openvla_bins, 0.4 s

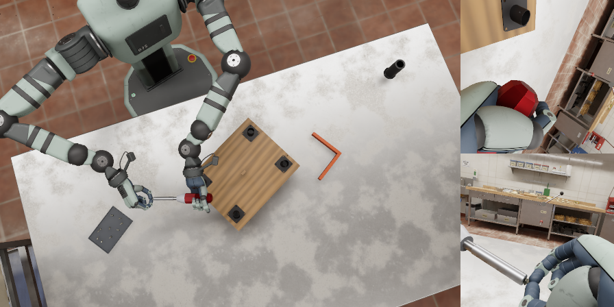R -250 151 1205, 73 26 64, 8 89 -45, 0, tips 14 33 90, 16 44 92, 5 37 56, -8 35 50. L -89 183 1140, 1 84 -54, -23 -52 -82, 0, tips 30 -53 87, 16 -29 61, 4 -28 60, -8 -25 56. Base. Camera 1418, 0 -15 -99

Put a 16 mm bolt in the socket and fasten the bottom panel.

128 127 127 141 105 161 0 128 128 128 128 128 128 128 128 128 128 128 128 128 128 128 128 128 128 0 128 128 128 128 128 128 129 129 127 128 128 128 128 128 128
